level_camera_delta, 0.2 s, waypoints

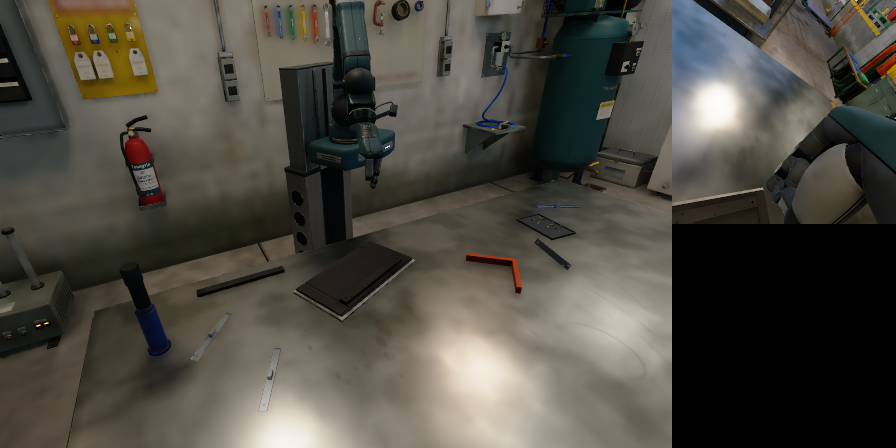R 70 318 804, -1 100 1, 7 1 -100, 0, tips 21 44 80, 17 48 124, 6 44 74. Base. Camera 600, -2 47 88, 100 5 0

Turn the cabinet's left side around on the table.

R505500501500499500500t500500500i500500500m500500499 B500500436
